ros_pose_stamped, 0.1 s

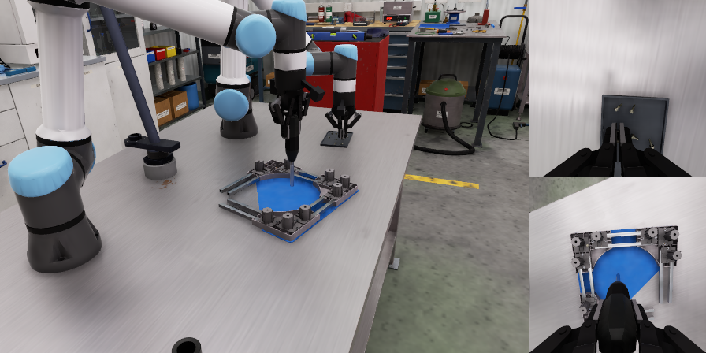R 443 2 957, 0 1 -100, -35 -94 -1, 34. L 472 437 800, 1 -5 -100, -99 -14 -1, 2. Camera 791 -895 1283, -39 81 -43, 91 41 -4
right_pose: {position: {x: 0.4432, y: 0.0023, z: 0.9572}, orientation: {x: -0.984, y: 0.176, z: 0.004, w: 0.006}}
right_gripper: {position: 0.0340}
left_pose: {position: {x: 0.4720, y: 0.4370, z: 0.7998}, orientation: {x: 0.755, y: -0.655, z: 0.021, w: 0.014}}
left_gripper: {position: 0.0019}

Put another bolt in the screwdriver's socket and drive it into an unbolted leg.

right_pose: {position: {x: 0.4425, y: 0.0024, z: 0.9422}, orientation: {x: -0.984, y: 0.177, z: 0.002, w: 0.007}}
right_gripper: {position: 0.0246}
left_pose: {position: {x: 0.4720, y: 0.4369, z: 0.7996}, orientation: {x: 0.755, y: -0.655, z: 0.021, w: 0.014}}
left_gripper: {position: 0.0000}
